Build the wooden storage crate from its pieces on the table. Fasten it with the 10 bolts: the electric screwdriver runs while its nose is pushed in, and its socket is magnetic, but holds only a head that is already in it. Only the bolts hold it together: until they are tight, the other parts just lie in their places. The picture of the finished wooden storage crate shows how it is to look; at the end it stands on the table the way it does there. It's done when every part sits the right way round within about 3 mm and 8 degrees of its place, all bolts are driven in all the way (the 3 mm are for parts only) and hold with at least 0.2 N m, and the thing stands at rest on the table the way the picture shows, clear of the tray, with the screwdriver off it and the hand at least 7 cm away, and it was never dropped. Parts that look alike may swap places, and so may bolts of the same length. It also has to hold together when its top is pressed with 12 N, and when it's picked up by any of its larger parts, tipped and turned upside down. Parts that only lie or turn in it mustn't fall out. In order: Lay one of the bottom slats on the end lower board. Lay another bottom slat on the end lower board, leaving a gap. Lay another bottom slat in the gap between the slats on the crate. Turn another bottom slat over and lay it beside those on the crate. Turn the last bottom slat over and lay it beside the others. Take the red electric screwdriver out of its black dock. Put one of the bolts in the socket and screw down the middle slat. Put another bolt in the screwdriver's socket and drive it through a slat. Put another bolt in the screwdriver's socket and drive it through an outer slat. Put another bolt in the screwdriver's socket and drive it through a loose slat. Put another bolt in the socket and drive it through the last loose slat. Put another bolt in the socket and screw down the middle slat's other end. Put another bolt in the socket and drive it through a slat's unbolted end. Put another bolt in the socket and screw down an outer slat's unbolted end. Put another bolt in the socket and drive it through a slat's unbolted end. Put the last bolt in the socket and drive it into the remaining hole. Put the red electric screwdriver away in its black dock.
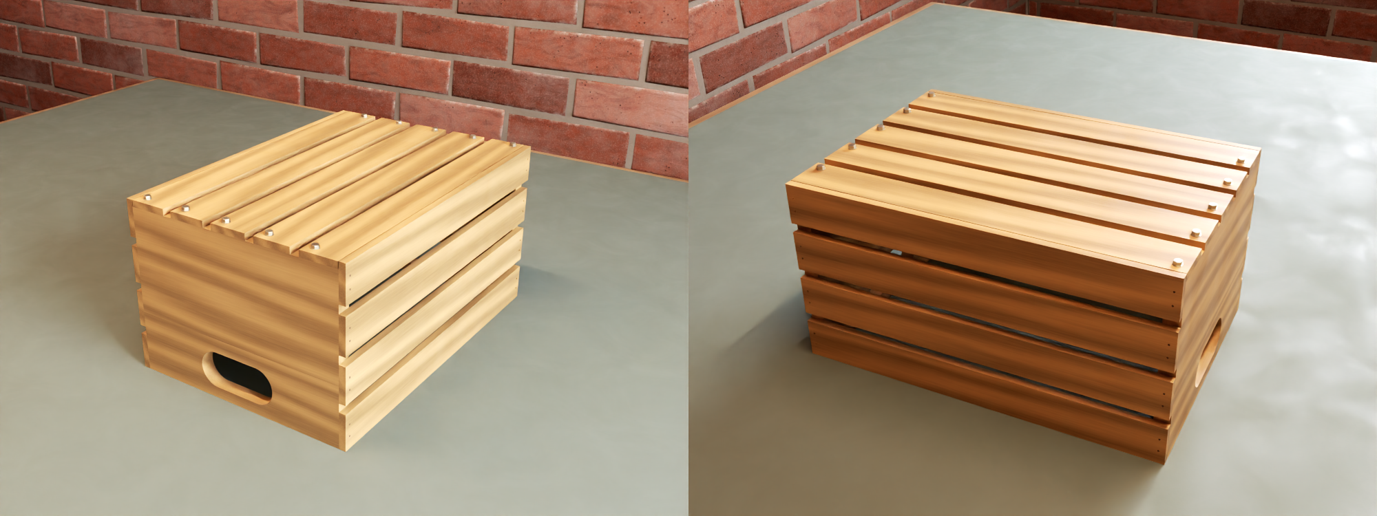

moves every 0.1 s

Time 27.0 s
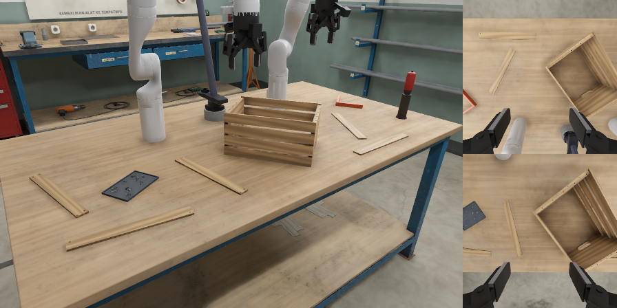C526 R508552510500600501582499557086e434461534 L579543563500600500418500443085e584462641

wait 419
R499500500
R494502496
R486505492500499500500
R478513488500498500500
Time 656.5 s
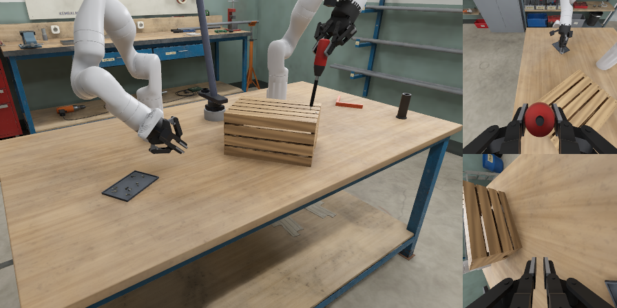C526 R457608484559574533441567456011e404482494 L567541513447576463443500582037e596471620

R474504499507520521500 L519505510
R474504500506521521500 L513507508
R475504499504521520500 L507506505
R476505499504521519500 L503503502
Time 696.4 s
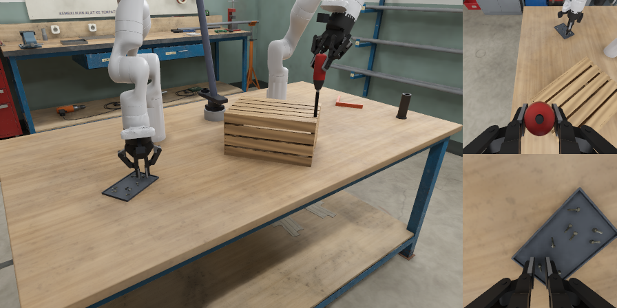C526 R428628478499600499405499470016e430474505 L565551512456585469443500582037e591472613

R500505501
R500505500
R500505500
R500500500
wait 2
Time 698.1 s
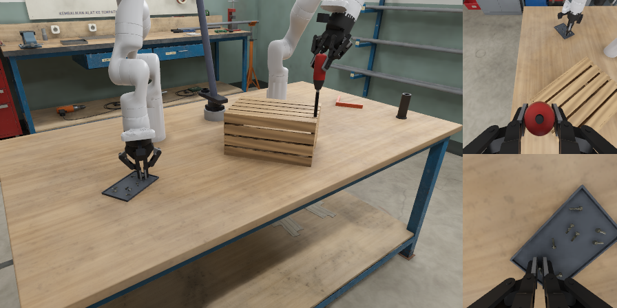C526 R428629478499600499405499470007e429475503 L565551512456585470443500582037e591472613

hold
hold
hold
hold
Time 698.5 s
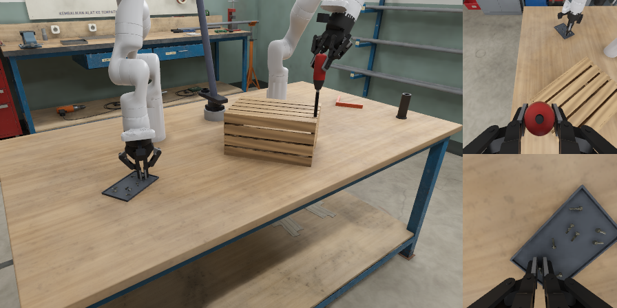C526 R428629478499600499405499470007e429475503 L565551512456585470443500582037e591472613

hold
hold
hold
hold
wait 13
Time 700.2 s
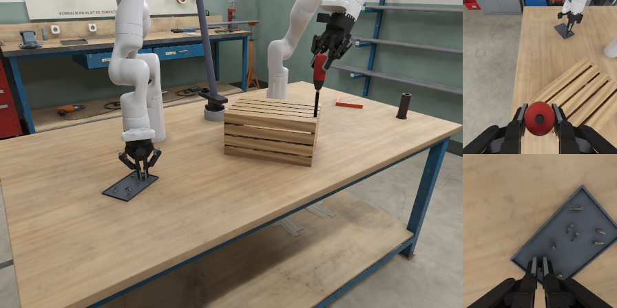C526 R428629478499600499405499470007e429475503 L565551512456585470443500582037e591472613

hold
hold
hold
hold
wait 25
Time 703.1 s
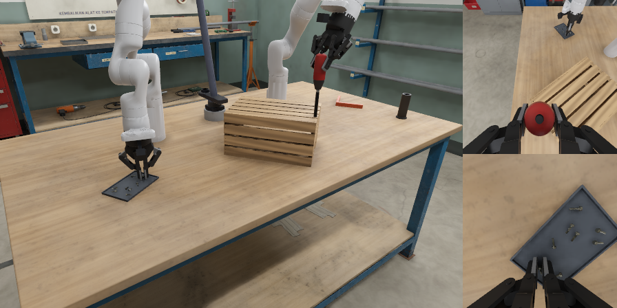C526 R428629478499600499405499470007e429475503 L565551512456585470443500582037e591472613

hold
hold
hold
hold
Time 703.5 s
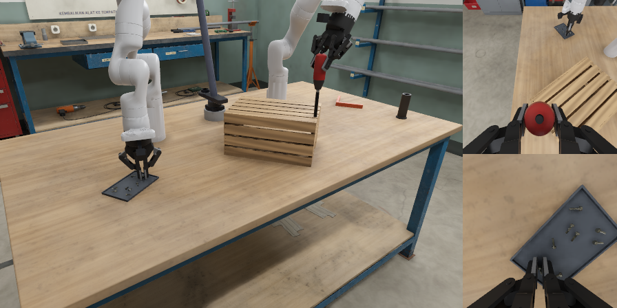C526 R428629478499600499405499470007e429475503 L565551512456585470443500582037e591472613

hold
hold
hold
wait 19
R500498500
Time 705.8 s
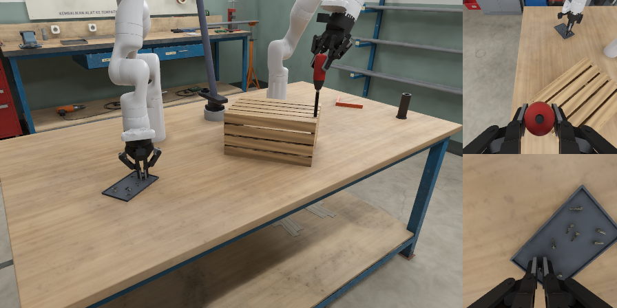C526 R428629478499600499405499470007e429475503 L565551512456585470443500582037e591472613

R500494500
R500492499500496500500
R501496499500490500500
R501499499500485500500 L501509501
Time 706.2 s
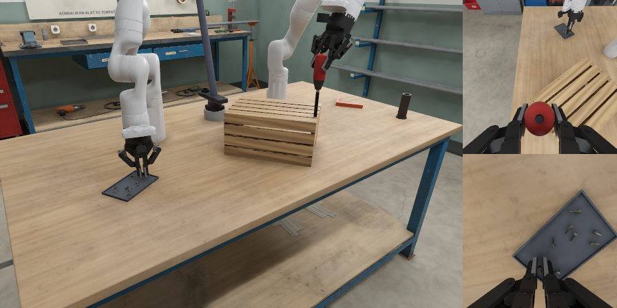C526 R428626478499600499407499463007e429473506 L565551512456585470443500582037e591472613

R501500499500483500500
R501500499500482500500
R501500499500482500500 L502509502
R501500498500483500500
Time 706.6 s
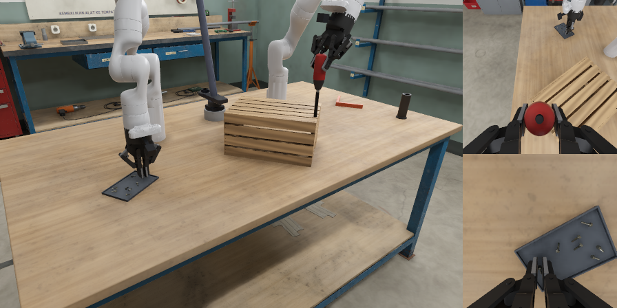C526 R429626478500600499418499443007e426473505 L565551511457585470443500582037e591472613

R501500498501483500500
R501500498500483500500
R502500499500482500500
R501500500500482500500
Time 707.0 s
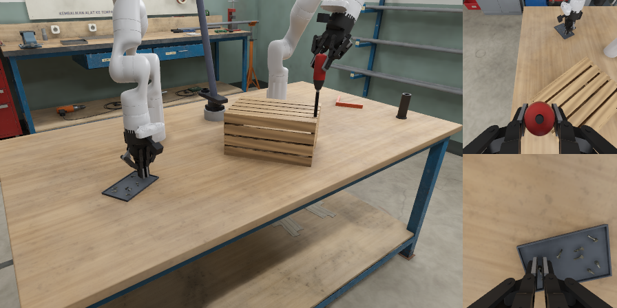C526 R430626477500600499438499422007e424473505 L565551512456585470443500582037e591472613

R502500499500483500500
R501502499500487500500
R501504500500493500500
R500506500
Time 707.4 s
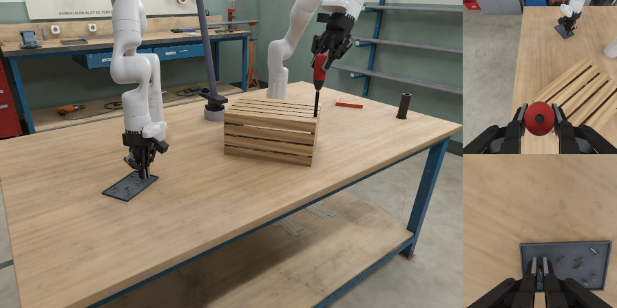C526 R430627477500600499454499411007e423474504 L565551512456585470443500582037e591472613

R500505500
R500503500500500500506
R500501500
hold
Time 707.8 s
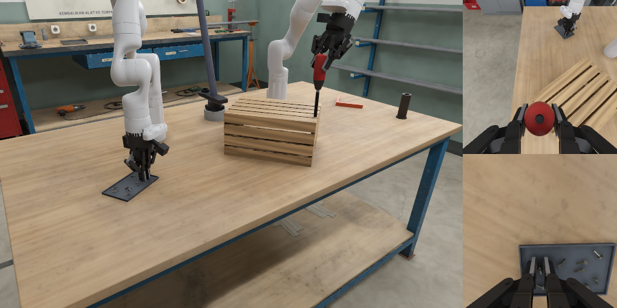C526 R430629477500600499454499411013e423475502 L565551512456585470443500582037e591472613

hold
hold
hold
R500498500
R500494500
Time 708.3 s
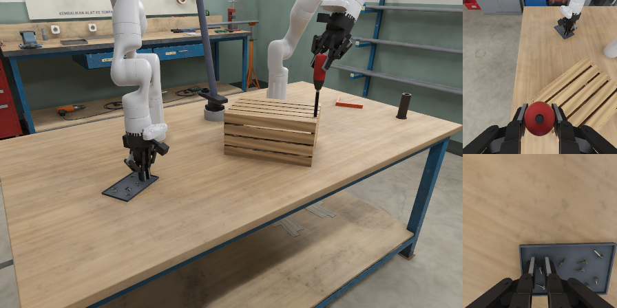C526 R430628477500600499454499411013e423475503 L565551512456585470443500582037e591472613

R497490501500500500503
R491487504500500500503
R486486507500500500496
R484485508
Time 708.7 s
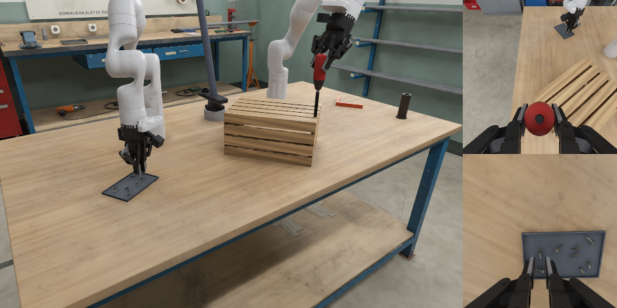C526 R427623479500600499454499411016e420471508 L565551512456585470443500582037e591472613

R486488507
hold
R498499501
hold
hold
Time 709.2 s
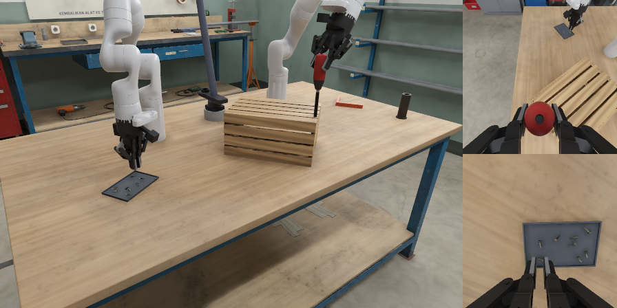C526 R423620480500600499454499411011e417469513 L565551512456585470443500582037e591472613

hold
hold
hold
hold
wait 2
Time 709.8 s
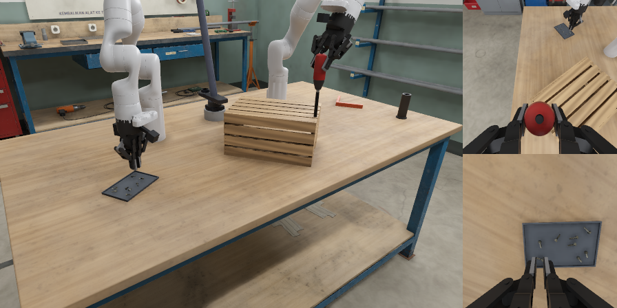C526 R423620480500600499454499411011e417469512 L565551512456585470443500582037e591472613

hold
hold
hold
hold
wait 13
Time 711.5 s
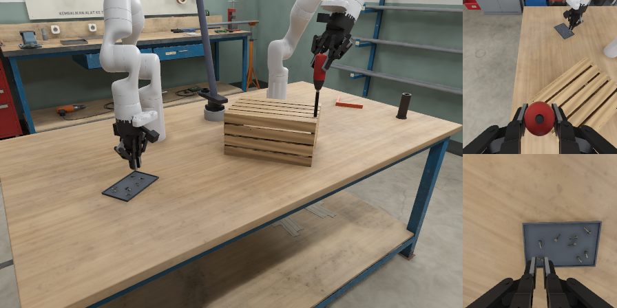C526 R423620480500600499454499411011e417469512 L565551512456585470443500582037e591472613

hold
hold
hold
hold
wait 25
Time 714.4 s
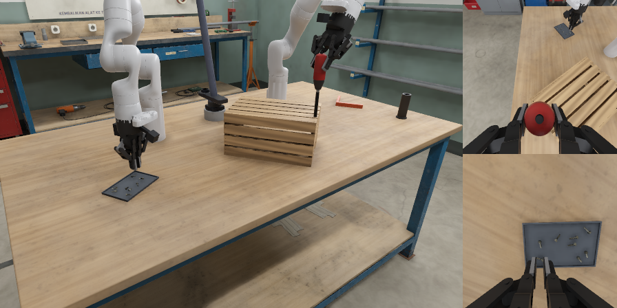C526 R423620480500600499454499411011e417469512 L565551512456585470443500582037e591472613

hold
hold
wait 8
R501502500500498500500
R501504499501496499500
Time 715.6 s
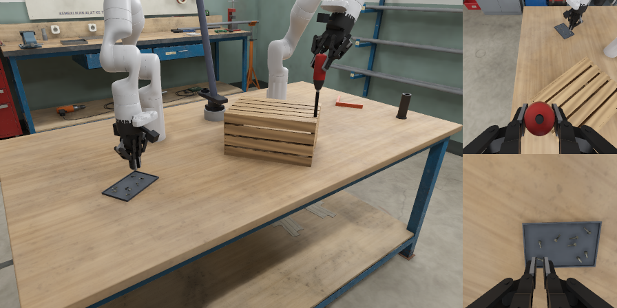C526 R423620480500600499454499411011e417469512 L565551512456585470443500582037e591472613

R501506499501496499500
R501506498500496500500
R501505499500495500500
R500505499500495500500
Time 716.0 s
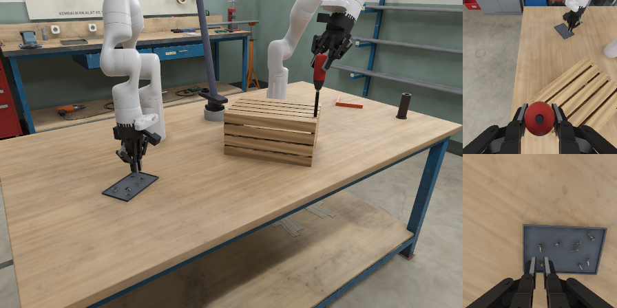C526 R424623480501600500460500408011e416471509 L565551512456585470443500582037e591472613

R500506499500496500500
R501506499500496500500
R501505499500496500500
R501505499500495500500
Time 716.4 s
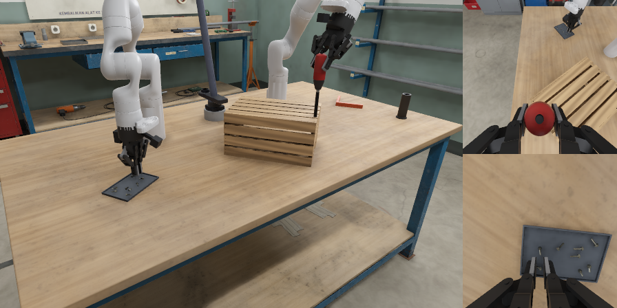C526 R424625479501600500467500406011e416472507 L565551512456585470443500582037e591472613

R501506499500496500500
R500506499
R500505500
R500505501
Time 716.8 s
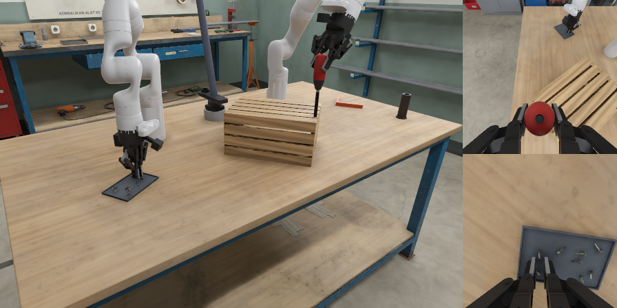C526 R424627479501600500470500404011e416474504 L565551512456585470443500582037e591472613

R500505501
R500505500
R500504499
hold
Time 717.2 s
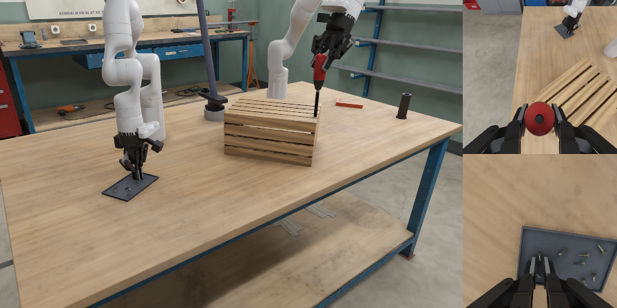C526 R424629479501600500470500404011e416475503 L565551512456585470443500582037e591472613

R500500500
hold
hold
hold
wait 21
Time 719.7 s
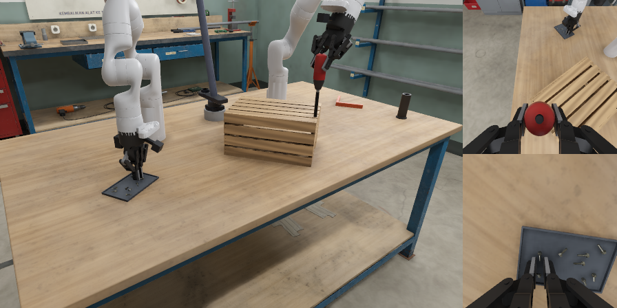C526 R424629479501600500470500404011e416475503 L565551512456585470443500582037e591472613

hold
hold
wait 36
R500500500500500500489
hold
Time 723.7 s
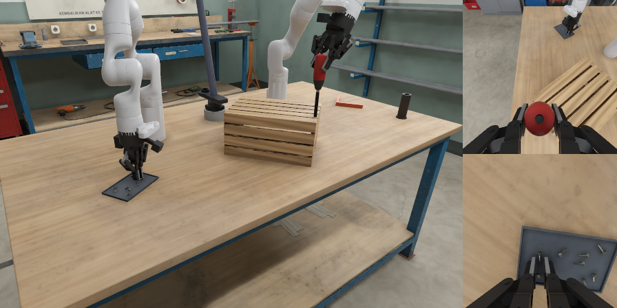C526 R424629479501600500470500404011e416475503 L565551512456585470443500582037e591472613

hold
hold
hold
hold
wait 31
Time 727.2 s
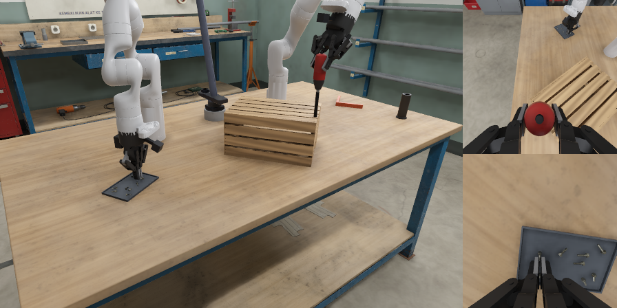C526 R424629479501600500470500404002e416475503 L565551512456585470443500582037e591472613

hold
hold
hold
hold
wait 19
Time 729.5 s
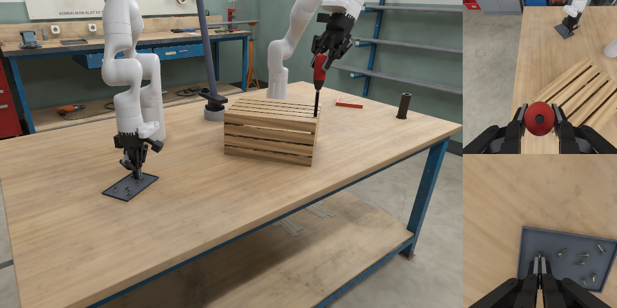C526 R424629479501600500470500404002e416475503 L565551512456585470443500582037e591472613

hold
hold
hold
hold
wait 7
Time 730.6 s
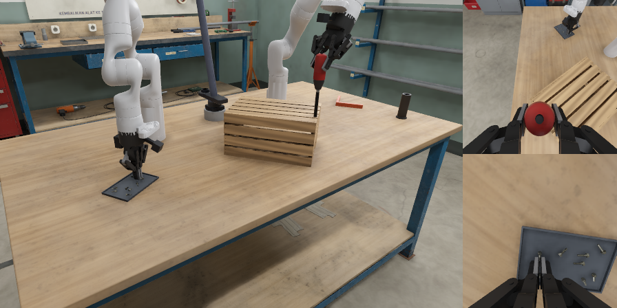C526 R424629479501600500470500404002e416475503 L565551512456585470443500582037e591472613

hold
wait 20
R500498500 L501506501
R500489500 L501494501
R504480499501499499500 L501481502
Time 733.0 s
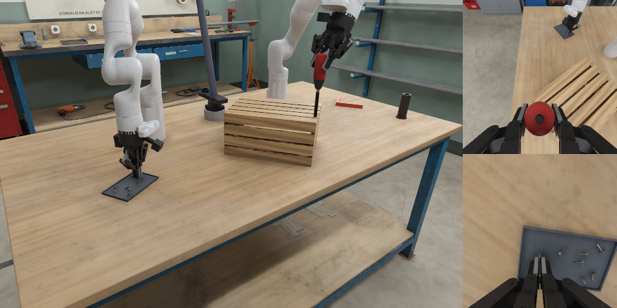C526 R424627479501600500470500404002e416474505 L565550511456585470443500582037e591472613

R515477493504495493500 L501473502
R526478486507492487500 L496468498
R534482482509489482500 L479479492
R539488483510488479500 L462489485
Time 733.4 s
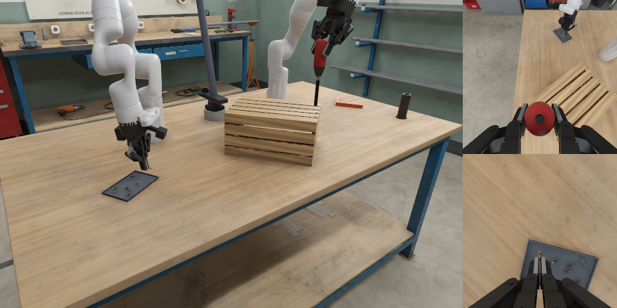C526 R434617474515598508482511402002e405473507 L563540511457585471443500582037e588471612

R543490484509487477500 L449496482
R544490485509487476500 L448503482
R546492488509488475500 L448509483
R547493491508489475500 L448512485
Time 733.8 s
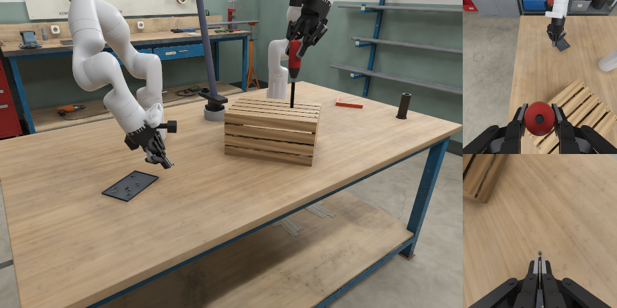C526 R452613468543587525506525403002e390487494 L541541503457585471443499582037e579472605

R549492495507489474500 L449512486e483505484
R549491498506489474500 L451512487
R547492504506490474500 L455512487
R546493509506491474500 L461512488
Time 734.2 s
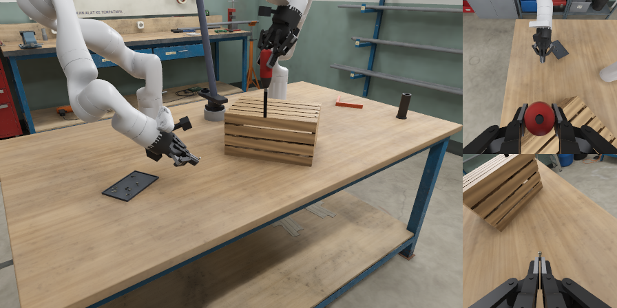C526 R472609467565564540531526409002e380508480 L520547498457586471443499582037e571475598

R543495515505492473500 L468511490
R540495520505493473500 L473511492
R535495524505495473500 L479510492
R532495527504495473500 L485509493
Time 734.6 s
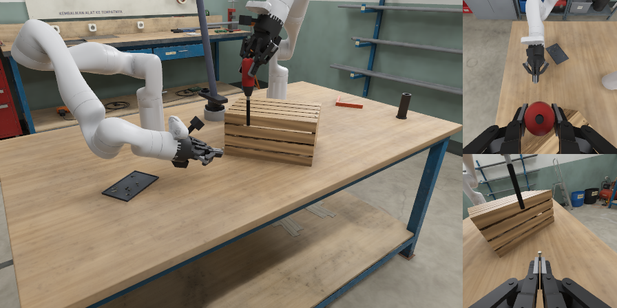C526 R488607474579533552549516414002e374535471 L508552494457585471443500582037e565478592

R527497530504496474500 L492508496
R524498530504497476500 L498506499
R520499527503499483500
R517500522502500490500
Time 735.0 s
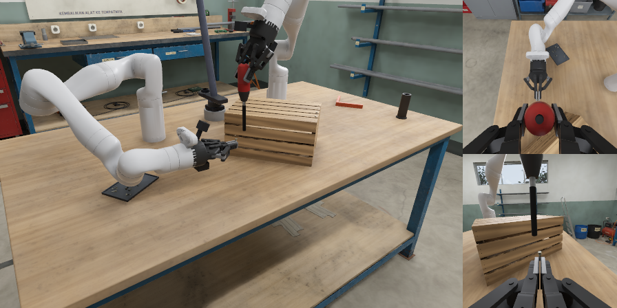C526 R498606485583505556556503417002e372563468 L506555493457585471443500582037e564479591

R513500515501500495500 L500498500500500499500
R510501509
R507501504
R506500504
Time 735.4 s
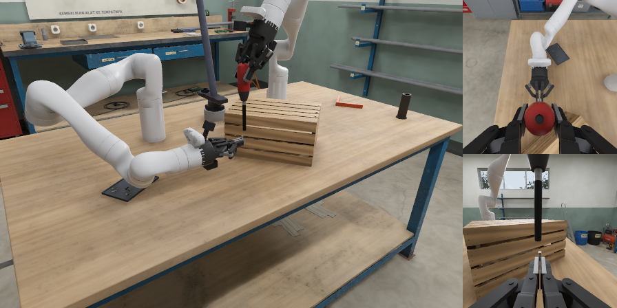C526 R504606491583498556556500417002e373568467 L505555493458586471443500582037e564479591

R503500502 L501499500
hold
hold
hold
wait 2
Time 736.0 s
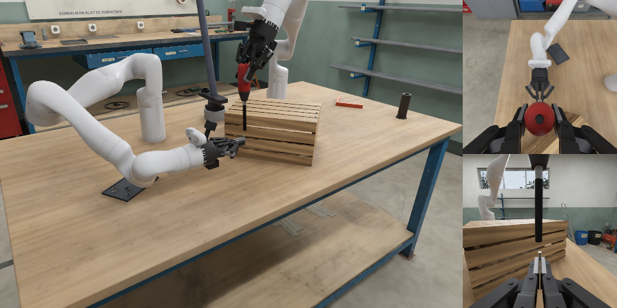C526 R504606491583499556556500417002e374568467 L506555493458586471443500582037e564479591

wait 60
R500500500500500500507
L499502499
L497506497
L496508496
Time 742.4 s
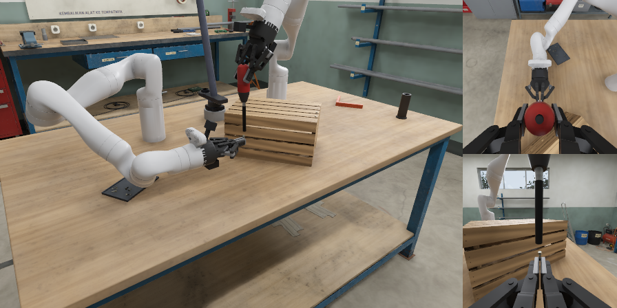C526 R504606491583499556556500417002e374568467 L505556492458586471443500582037e564480590

L498505498
L501502499
L501502500
L501504500
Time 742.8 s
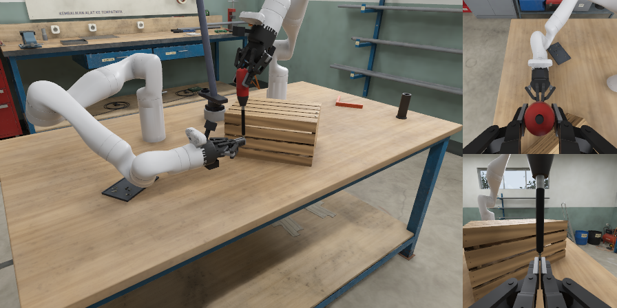C526 R504606491583499556556500417003e374568467 L505559491458586471443500582037e563480589

L500506501
L500506500
L500504500
hold
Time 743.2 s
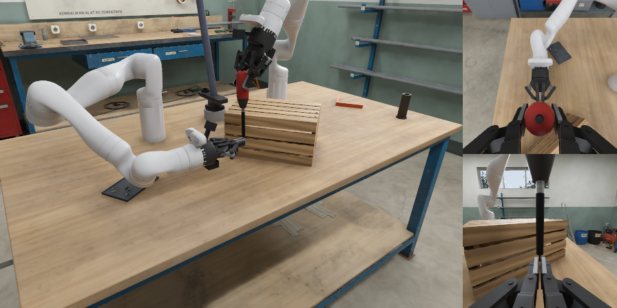C526 R504607491583499556556500417003e374568467 L505560491458586471443500582037e563481589

hold
hold
R500498500500500500490 L500501500
hold
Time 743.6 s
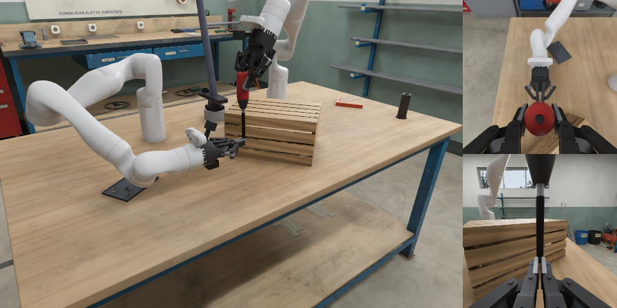C526 R504607491583499556556500417003e374568467 L505561492458586471443500582037e564481589

hold
hold
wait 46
L500502500
L500503500
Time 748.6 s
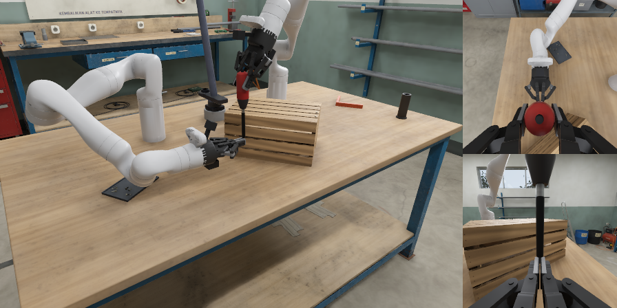C526 R504606491583499556556500417002e374568467 L505561492458586471443500582037e564481589

L500504500
L500505500
L500505500
hold
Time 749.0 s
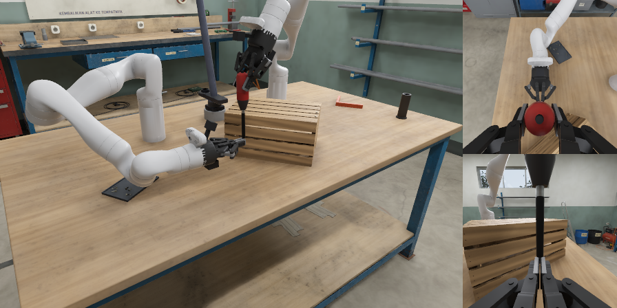C526 R504607491583500556556500417002e374568467 L505561492458586471443500582037e564481589

L500504500
hold
L500501499
L500498499
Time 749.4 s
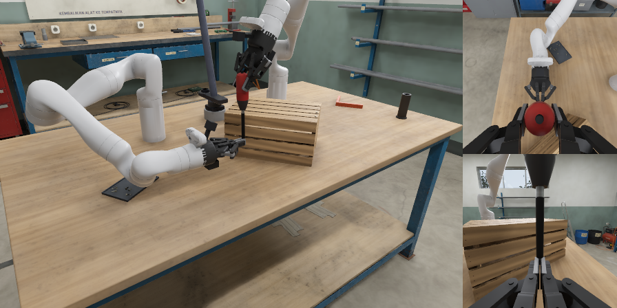C526 R504607491583499556556500417002e374568467 L505561491458586470443500582037e564481589

L500498500
hold
hold
hold
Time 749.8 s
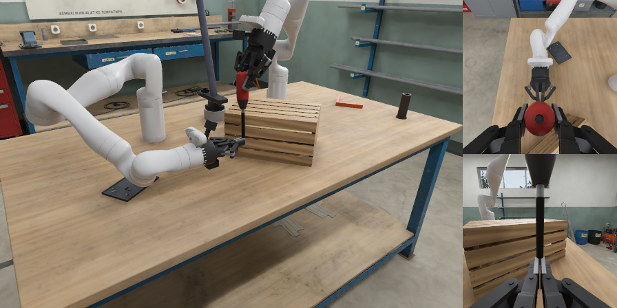C526 R504606491583499556556500417001e374568467 L505561491458586470443500582037e564481589

hold
hold
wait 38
R500500500500500500514
R500500500500500500513
